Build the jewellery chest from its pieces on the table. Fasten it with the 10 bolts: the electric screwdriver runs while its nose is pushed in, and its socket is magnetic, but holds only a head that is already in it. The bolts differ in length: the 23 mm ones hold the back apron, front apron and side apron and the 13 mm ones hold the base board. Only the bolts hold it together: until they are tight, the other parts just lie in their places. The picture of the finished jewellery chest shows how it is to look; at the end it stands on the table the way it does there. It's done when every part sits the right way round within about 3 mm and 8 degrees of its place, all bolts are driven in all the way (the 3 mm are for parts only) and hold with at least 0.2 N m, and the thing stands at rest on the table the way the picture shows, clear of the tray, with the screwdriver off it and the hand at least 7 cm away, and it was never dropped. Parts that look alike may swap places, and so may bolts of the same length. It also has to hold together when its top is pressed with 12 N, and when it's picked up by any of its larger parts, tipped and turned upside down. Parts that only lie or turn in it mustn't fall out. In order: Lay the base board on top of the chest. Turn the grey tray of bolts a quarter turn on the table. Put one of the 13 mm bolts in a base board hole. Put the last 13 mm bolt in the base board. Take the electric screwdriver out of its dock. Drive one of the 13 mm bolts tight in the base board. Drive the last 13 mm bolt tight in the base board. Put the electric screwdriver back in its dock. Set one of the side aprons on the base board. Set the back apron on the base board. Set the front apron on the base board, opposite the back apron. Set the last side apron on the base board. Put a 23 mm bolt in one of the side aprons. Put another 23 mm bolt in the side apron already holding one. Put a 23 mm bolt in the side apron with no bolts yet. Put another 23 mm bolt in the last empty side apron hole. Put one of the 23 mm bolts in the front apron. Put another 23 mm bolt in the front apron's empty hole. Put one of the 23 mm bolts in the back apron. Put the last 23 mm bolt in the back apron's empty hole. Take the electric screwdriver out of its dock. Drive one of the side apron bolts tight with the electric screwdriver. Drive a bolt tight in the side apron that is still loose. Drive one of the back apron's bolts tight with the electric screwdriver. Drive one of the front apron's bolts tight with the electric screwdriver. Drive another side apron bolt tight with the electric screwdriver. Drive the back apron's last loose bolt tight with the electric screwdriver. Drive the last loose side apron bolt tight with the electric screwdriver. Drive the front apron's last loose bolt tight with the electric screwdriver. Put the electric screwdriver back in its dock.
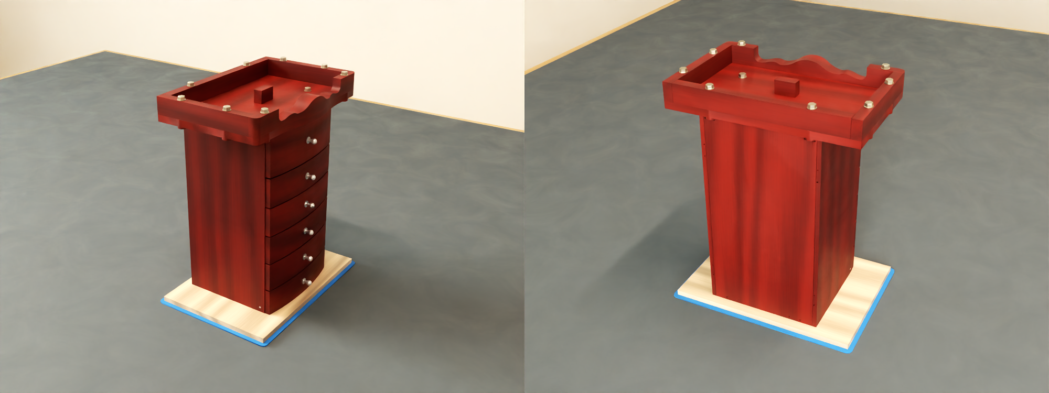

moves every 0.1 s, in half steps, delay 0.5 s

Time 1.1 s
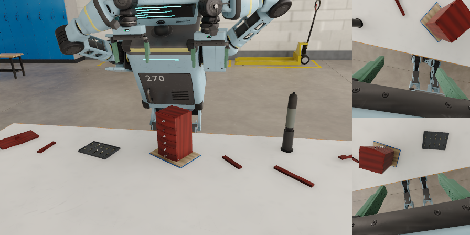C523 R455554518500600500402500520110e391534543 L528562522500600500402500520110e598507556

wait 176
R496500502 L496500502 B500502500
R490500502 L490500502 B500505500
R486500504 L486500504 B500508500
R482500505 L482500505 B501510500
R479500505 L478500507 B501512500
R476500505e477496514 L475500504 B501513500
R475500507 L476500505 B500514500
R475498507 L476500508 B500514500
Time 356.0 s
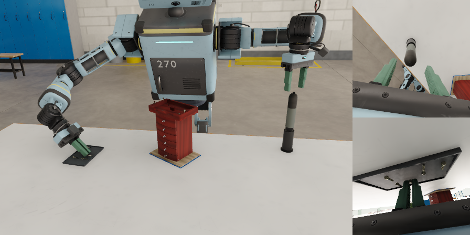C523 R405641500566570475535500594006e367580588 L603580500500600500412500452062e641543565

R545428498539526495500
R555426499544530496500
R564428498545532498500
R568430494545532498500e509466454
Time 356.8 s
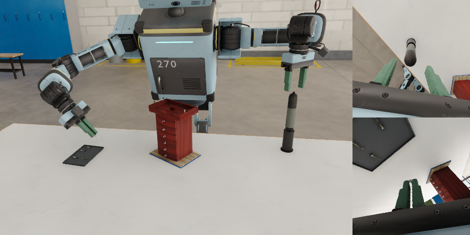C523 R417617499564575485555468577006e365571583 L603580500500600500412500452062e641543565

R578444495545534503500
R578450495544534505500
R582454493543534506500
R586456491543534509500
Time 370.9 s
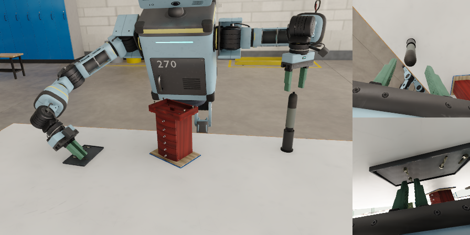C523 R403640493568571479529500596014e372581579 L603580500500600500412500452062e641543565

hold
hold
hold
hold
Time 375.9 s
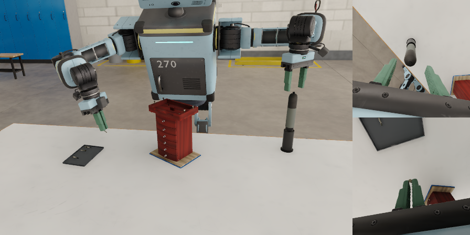C523 R428611496519598497534497594006e374563564 L603580500500600500412500452062e641543565

R578446506514504542500e629404449
R580446507514504542500e643412464
R578452509512502540500e649426481 Le500498500
R576462509510502536500e647448495
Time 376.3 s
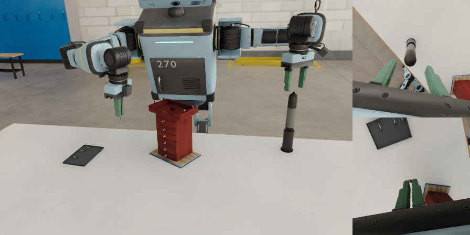C523 R444597498487599508538497593006e391551546 L603580500500600500412500452062e641543565

R561478504506502527500e621470504 Le500492503
R541510502505500518500
R520524499
R506520497
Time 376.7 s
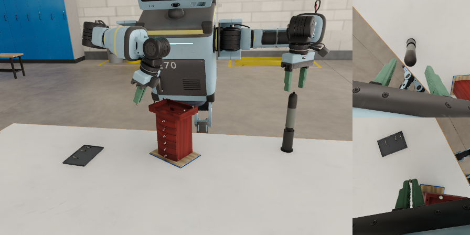C523 R461586499456588519540500591006e419530535 L603581500500600500412500452062e641544564

R499520501500500500500
R500508500
hold
hold
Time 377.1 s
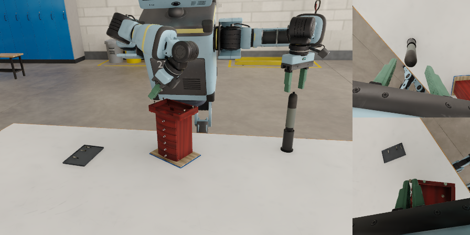C523 R473583500441577524541504591006e445525534 L603581500500600500412500452062e641543564

hold
hold
hold
hold
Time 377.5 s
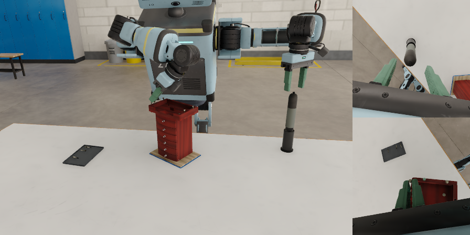C523 R473586500441577523541504591006e447526534 L603580500500600500412500452062e641543565

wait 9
R499504501500502500500
R497508503
R499508501
R500506500
R500506500
R500506500
R499504499
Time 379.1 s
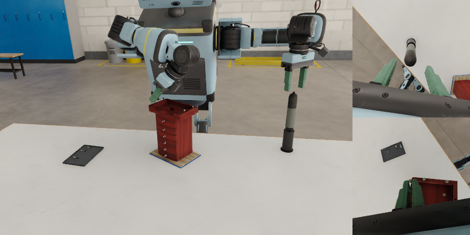C523 R473586500441577524542504591006e447527534 L603580500500600500412500452062e641543565

R500502497
R501502499
R503504500
hold
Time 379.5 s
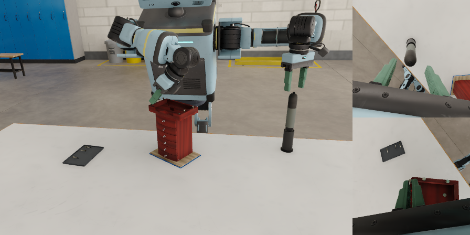C523 R473588500441577524542504591006e446527534 L603580500500600500412500452062e641543565

R501502499
R501502499
hold
hold
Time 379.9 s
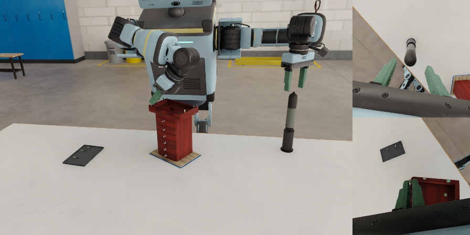C523 R473588500441577524542504591006e447528534 L603580500500600500412500452062e641543565

R501500499
hold
R501502499
hold
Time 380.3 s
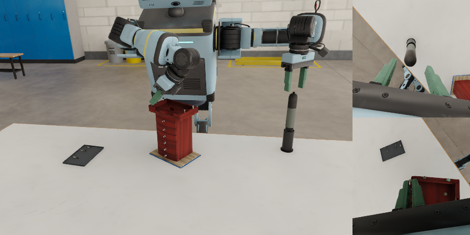C523 R473588500441577524542504591006e447528534 L603580500500600500412500452062e641543565

hold
hold
hold
hold
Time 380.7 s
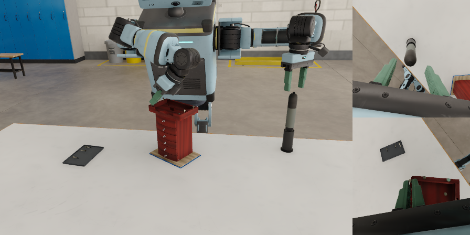C523 R473588500441577524542504591006e447528534 L603580500500600500412500452062e641543565

hold
hold
hold
hold
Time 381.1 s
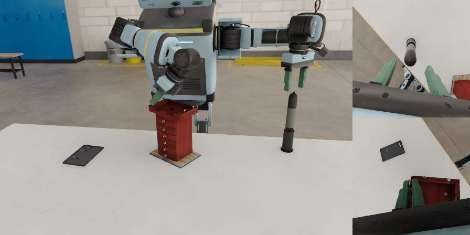C523 R473589500441577524542504591006e448529534 L603580500500600500412500452062e641543565

hold
hold
hold
hold
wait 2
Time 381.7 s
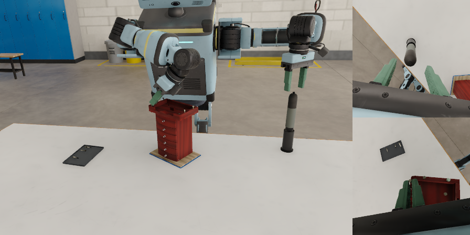C523 R473589500441577524542504591006e448529534 L603580500500600500412500452062e641543565

hold
hold
hold
hold
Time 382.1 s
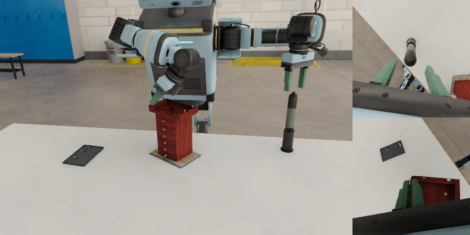C523 R473589500441577524542504591006e448529534 L603580500500600500412500452062e641543565

hold
hold
hold
hold
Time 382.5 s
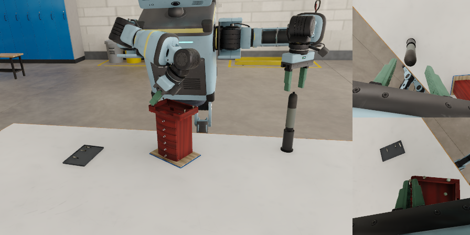C523 R473589500441577524542504591006e448529534 L603580500500600500412500452062e641543565

hold
hold
hold
hold
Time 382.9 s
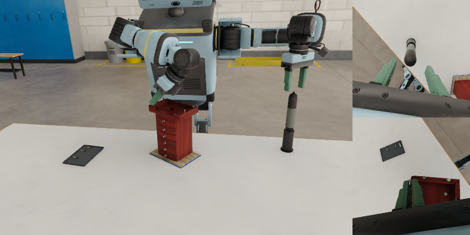C523 R473589500441577524542504591006e448529534 L603580500500600500412500452062e641543565

hold
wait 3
R501502499
R501506499
R501508499500500500514
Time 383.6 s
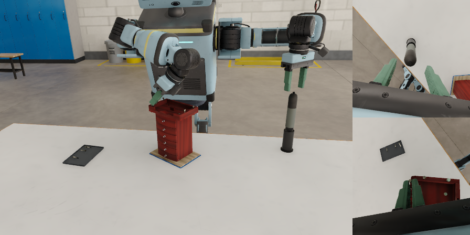C523 R473589500441577524542504591006e448529534 L603580500500600500412500452062e641543565

R501504499500500500509
hold
hold
R500494500
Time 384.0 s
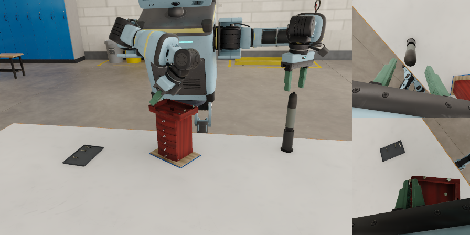C523 R473589500441577524542504591006e447529534 L603580500500600500412500452062e641543565

R501480499
R501474499
R500484500
R500496500
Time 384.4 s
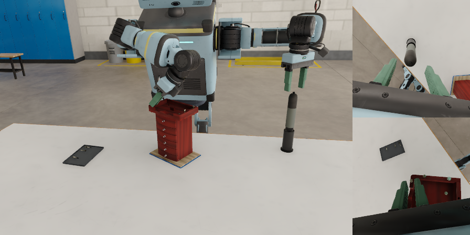C523 R473590499441577524542504591015e448529534 L603580500500600500412500452062e641543565

hold
hold
hold
hold
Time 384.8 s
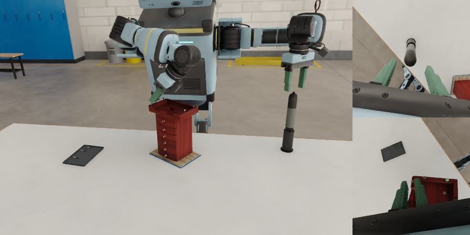C523 R473586499441577524542504591015e448527534 L603580500500600500412500452062e641543565

hold
hold
R500500503 L501500501 B501500500
R503500508 L503500506 B503499500
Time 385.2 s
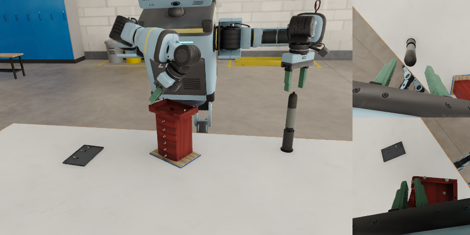C523 R473585499441577524542504591015e448527534 L603580500500600500412500452062e641543565

R506500511 L505500512 B506498500
R508500515 L507500517 B509498500
R510500519 L510500519 B511498500
R511500521 L512502522 B513497500
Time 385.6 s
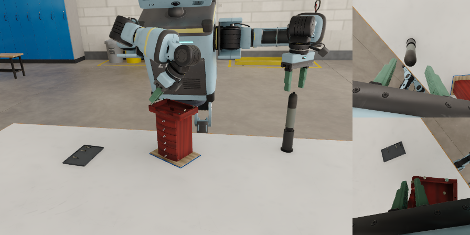C523 R473586499441577524542504591015e448527534 L603580500500600500412500452062e641543565

R511500523 L513500525 B513497500
R510500522 L510500522 B512497500
R510500519 L510500519 B511497500
R509500517 L508500518 B509498500
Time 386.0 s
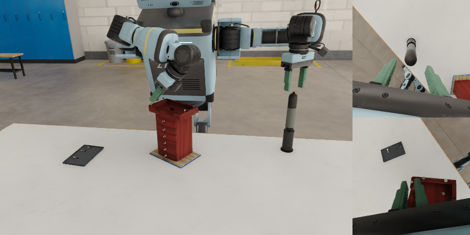C523 R473585500441577524542504591015e446526532 L603580500500600500412500452062e641543565

R505500512 L505500512 B506498500
hold
hold
hold
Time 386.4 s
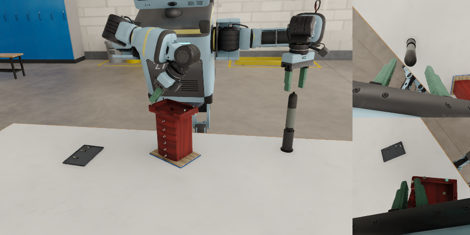C523 R473586499441577524542504591015e443525527 L603580500500600500412500452062e640543566

R501500501
hold
hold
R500500500
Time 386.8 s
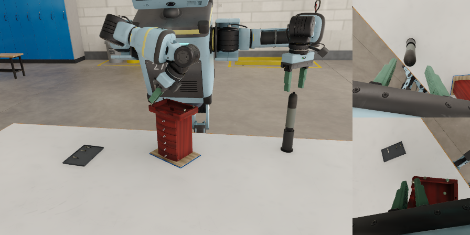C523 R473586499441577524542504591015e441525524 L603580500500600500412500452062e639543566

hold
hold
hold
hold
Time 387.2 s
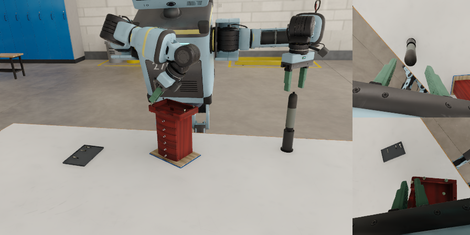C523 R473586500441577524542504591015e441525524 L603580500500600500412500452062e639543566

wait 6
R489494503498500496500e483482504
R475488507498500490500e464460508 Le500500500
R454492509496500480500e436444515
R438504515497498473505e402454519
R429498516494498465500
R420514520495498461500
R417526520494496459497
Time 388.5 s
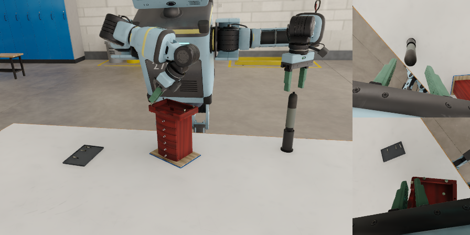C523 R473585500441578524542504591015e440524525 L603580500500600500412500452062e639542566

R422534521494496459500
R423542520494498459500e367532564
R423546517492498461500
R427548515492498461500
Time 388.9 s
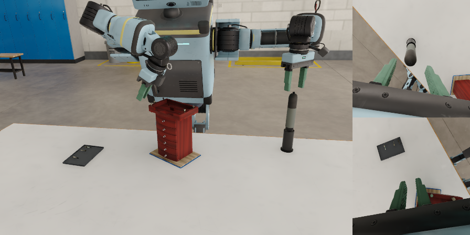C523 R460585503458588520541499591020e420514529 L603580500499600500412499452062e639544566

R433552515492496461500
R434554516491496462505
R436552518489498461503
R436552518491498459500e440554594
